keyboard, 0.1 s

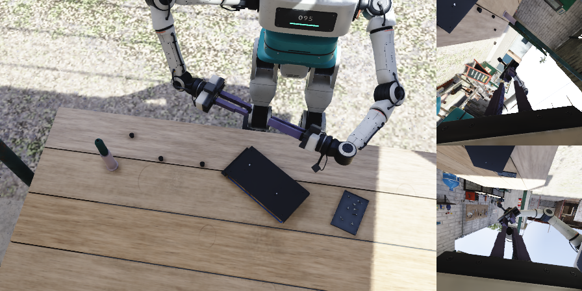R 44 1372 835, 88 0 -48, 48 0 88, 16. L 133 1371 785, -87 0 48, -35 -70 -62, 26. Base. Camera 1661, -3 89 45, 100 4 0

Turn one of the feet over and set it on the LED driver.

R> a6 r2 w1 e1 x16
